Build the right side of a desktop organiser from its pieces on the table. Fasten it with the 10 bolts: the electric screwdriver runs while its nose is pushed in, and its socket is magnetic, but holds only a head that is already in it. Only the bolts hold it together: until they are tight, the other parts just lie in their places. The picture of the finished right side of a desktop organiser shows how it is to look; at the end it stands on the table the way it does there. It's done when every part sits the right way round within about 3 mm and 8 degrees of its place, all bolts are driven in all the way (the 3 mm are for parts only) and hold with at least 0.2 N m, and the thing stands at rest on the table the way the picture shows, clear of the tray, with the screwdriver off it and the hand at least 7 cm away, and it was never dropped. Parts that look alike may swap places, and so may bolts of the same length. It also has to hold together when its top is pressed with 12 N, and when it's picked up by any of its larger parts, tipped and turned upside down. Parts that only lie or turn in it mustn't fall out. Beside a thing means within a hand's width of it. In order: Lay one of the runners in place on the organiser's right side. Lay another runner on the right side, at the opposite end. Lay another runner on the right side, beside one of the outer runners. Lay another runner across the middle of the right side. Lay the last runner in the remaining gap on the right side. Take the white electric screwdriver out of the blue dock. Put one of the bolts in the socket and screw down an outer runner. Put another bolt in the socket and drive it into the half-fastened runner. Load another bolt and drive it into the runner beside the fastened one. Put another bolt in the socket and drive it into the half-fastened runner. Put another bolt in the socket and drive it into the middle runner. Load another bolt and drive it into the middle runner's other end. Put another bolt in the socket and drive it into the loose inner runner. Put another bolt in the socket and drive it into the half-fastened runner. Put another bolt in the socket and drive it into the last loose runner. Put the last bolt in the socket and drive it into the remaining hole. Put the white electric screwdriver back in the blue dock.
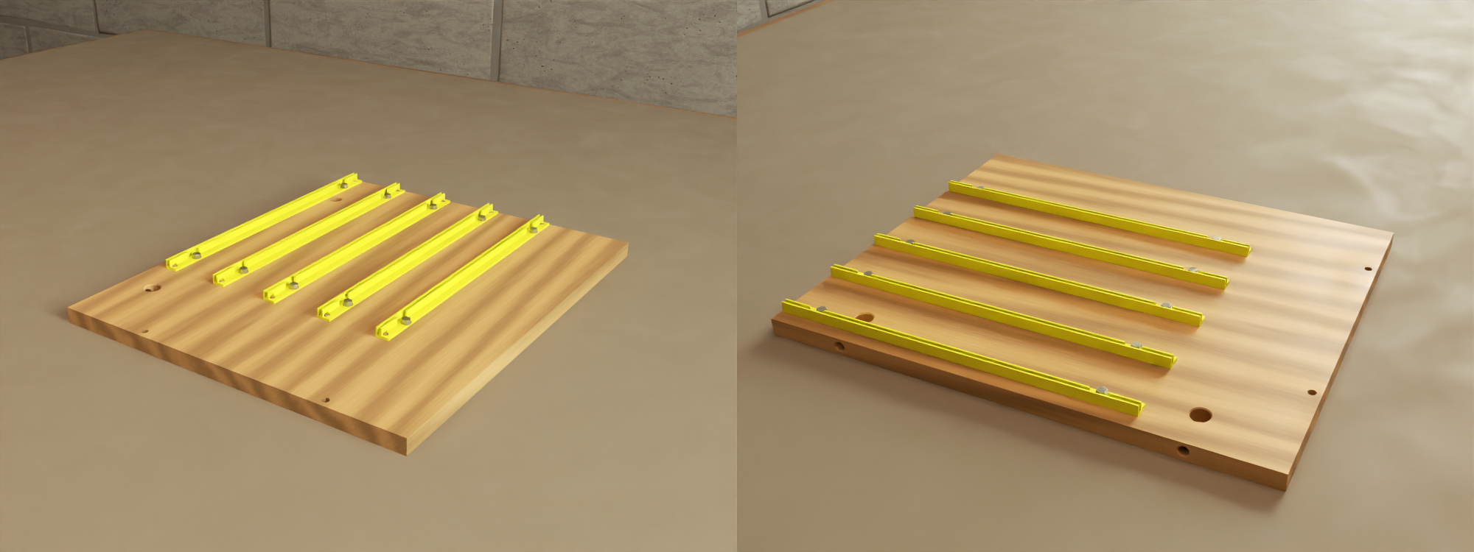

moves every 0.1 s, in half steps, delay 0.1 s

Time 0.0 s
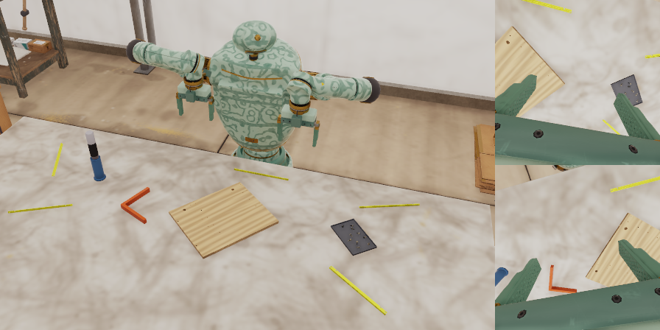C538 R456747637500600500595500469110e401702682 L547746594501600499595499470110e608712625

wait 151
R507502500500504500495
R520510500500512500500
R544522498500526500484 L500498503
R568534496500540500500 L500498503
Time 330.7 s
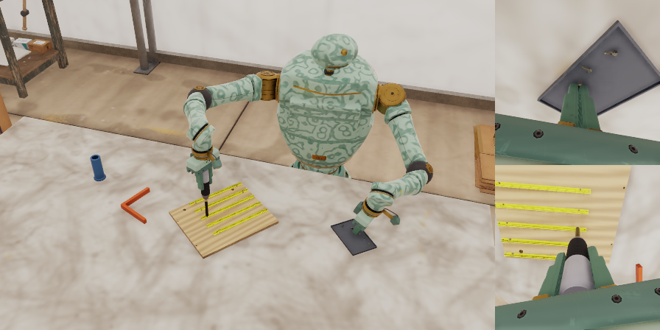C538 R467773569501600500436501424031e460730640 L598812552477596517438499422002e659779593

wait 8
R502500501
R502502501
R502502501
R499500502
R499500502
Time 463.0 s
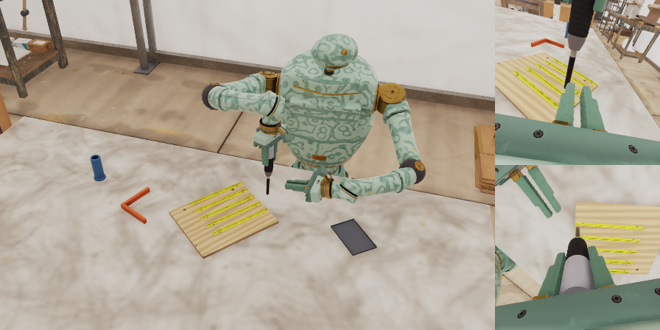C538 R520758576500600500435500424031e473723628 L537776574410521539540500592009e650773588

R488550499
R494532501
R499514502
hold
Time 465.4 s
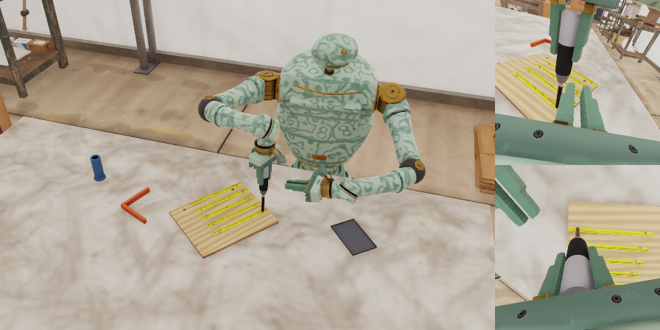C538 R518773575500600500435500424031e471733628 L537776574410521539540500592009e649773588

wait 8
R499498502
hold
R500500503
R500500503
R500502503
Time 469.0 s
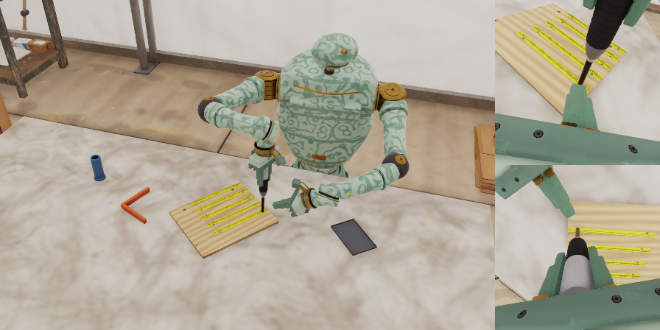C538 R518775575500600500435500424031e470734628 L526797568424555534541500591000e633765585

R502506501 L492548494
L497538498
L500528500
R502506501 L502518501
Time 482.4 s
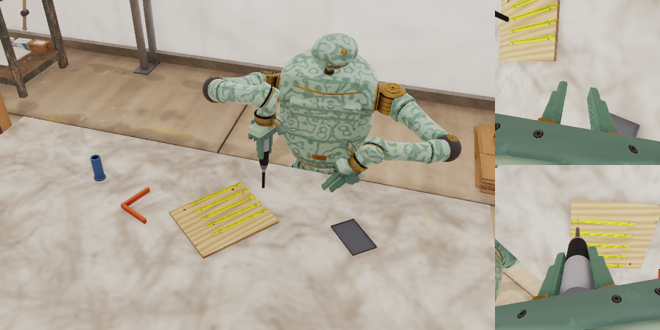C538 R518745575501600500435501424031e476714629 L575779573441581504578556528030e675748588

L598450519459538484500
L597450518460538483500
L597450518460538483500
L600452517462540481500
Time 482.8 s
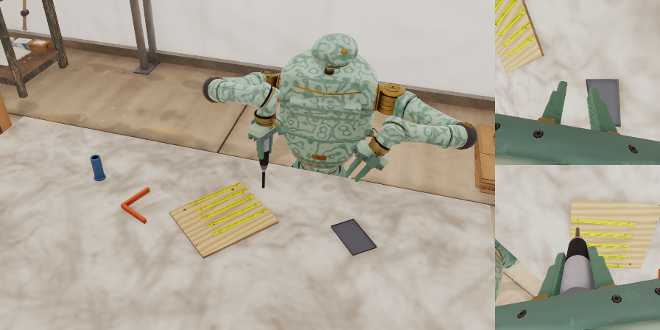C538 R518745575501600500435501424031e476714629 L596769576449586493586550490030e689741597

L599452514463540480500
L598452513464540478500
L598452516465540476500
L597452518466540475500
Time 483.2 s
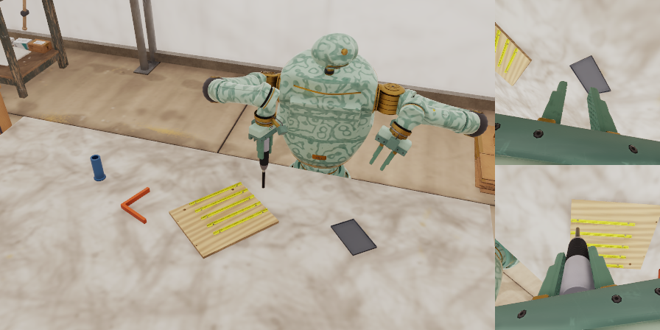C538 R518745575501600500435501424031e476714629 L619758579459589481583527451030e704736613

L595452516469540474500
L588458513474536475500
L567468510480528480500
L545478506487518488500
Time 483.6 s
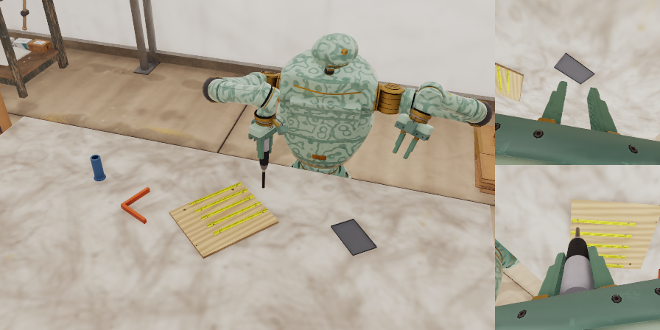C538 R518745575501600500435501424031e476714629 L635750582467590472572505431030e710734622

L522488504493510492500
hold
hold
hold
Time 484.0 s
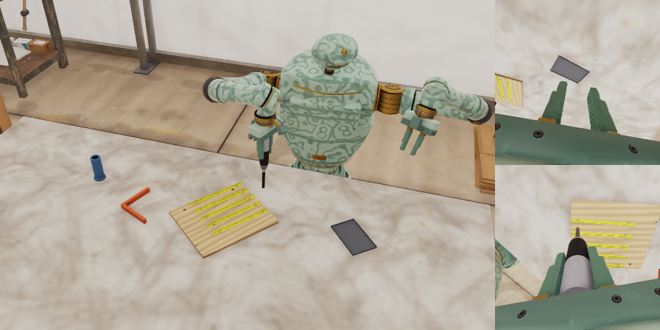C538 R518745575501600500435501424031e476714629 L639748582470591470567498426030e712734626

hold
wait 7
B500495497
B500484491
B499470482
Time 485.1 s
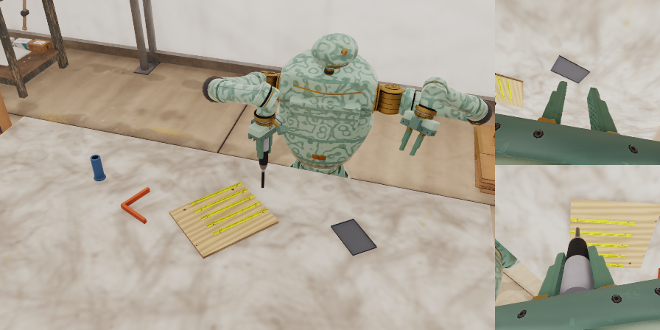C538 R516745575500600500435501424031e475714630 L638748582469591471567499426030e711734626

L493496502 B498457475
B497447470
B497443467
B497443466
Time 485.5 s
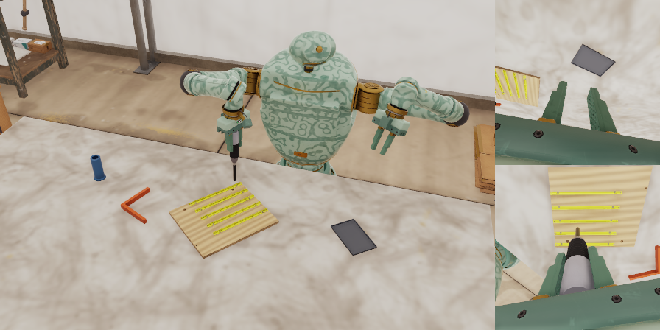C538 R484745589501600500428501431031e447714647 L605748585467591473560498420030e682734621

B497446469
B498454474
B499466480
R507496500 B499481488
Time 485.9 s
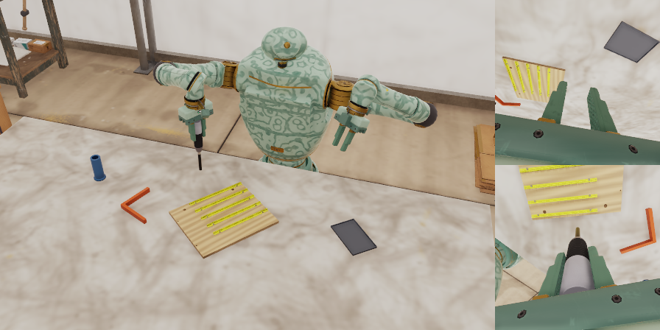C538 R456745603501600500423501436031e425714664 L577748589466591476554498416030e657734620

B500490494
B502485491
B505472484
B506458475
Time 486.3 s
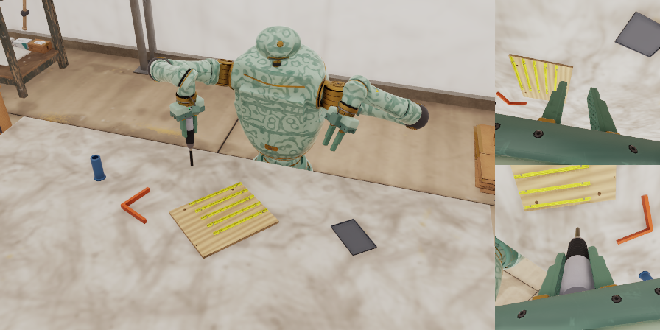C538 R448745608500600500421500439031e416713670 L568748590464590477551499414030e647734619

B507448469
B507443466
B507442466
B507445468
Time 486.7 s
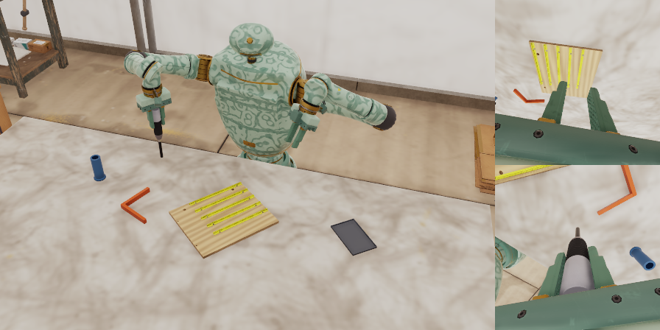C538 R414745625501600500415501447031e390714689 L533748596462591481543499410030e615734616

B507454473
B505466480
B503482490
hold
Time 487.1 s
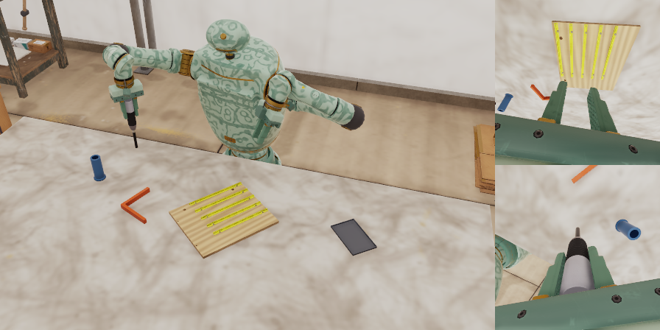C538 R395745637501600500413501452031e376714701 L511748601462591483537498407030e597734616

hold
hold
hold
hold
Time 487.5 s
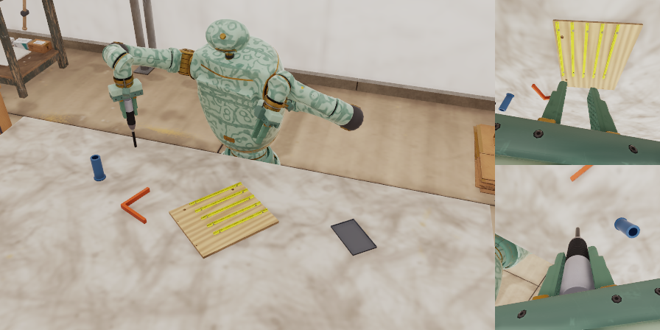C538 R395745637501600500412501452031e374714702 L511748601461591483537498407030e595734616

hold
hold
hold
hold
hold
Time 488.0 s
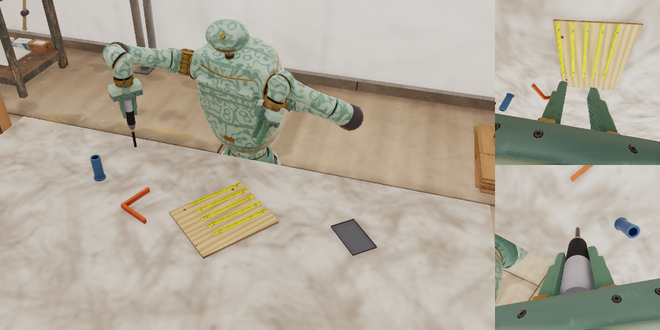C538 R395745637501600500413501452031e374714702 L511748601461591483537498407030e595734616

R499498502
R487498500
R470498497
R442498491
R417500488
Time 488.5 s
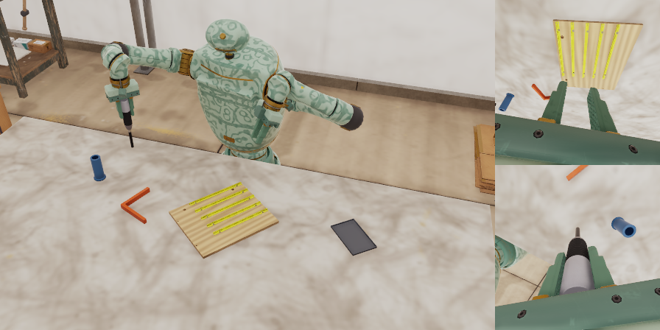C538 R391745636501600500413501451031e374713703 L511748601461591483537498407030e595734616

R404500485
R399500484
R400500483
R406500485
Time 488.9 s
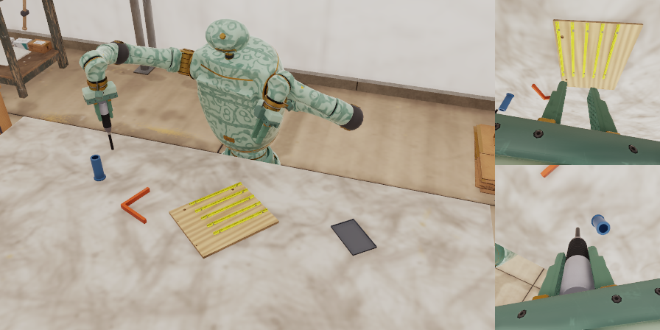C538 R370746633502600500412502452031e375712702 L511748601461591483537498407030e595734616

R426500489
R450500493
R475498496
hold
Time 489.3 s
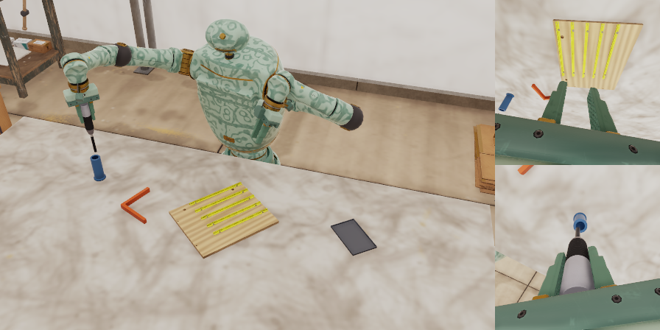C538 R356747630501600500412501452031e379712697 L511748601461591483537498407030e595734616

hold
hold
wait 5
R502502501
R501510498
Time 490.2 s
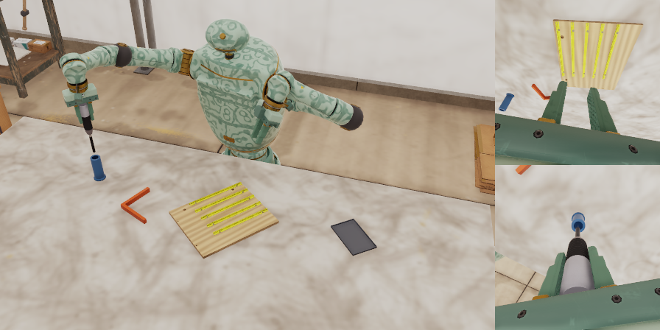C538 R356747630501600500412501452031e379712696 L511748601461591483537498407030e595734616

R501518498
R501524498
R500526500
R499526502
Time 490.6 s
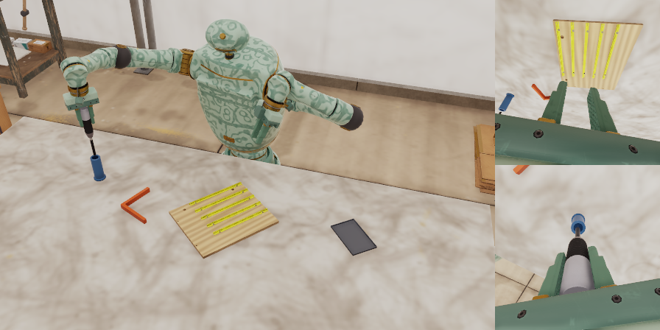C538 R356751630501600500413501452031e378714696 L511748601461591483537498407030e595734616

R500532503
R502540501
R500548503
R502548501
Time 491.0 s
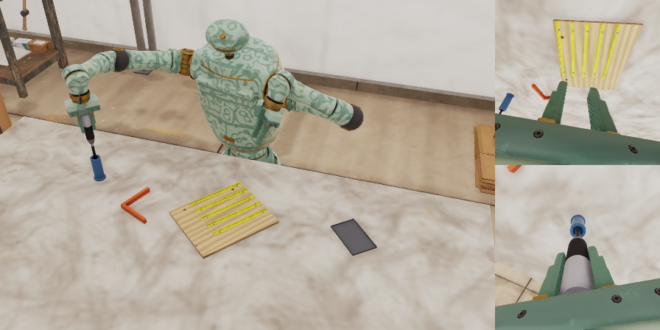C538 R356758630501600500412501452031e375719698 L511748601461591483537498407030e595734616

R502550501
R502552501
R502546501
R502534501
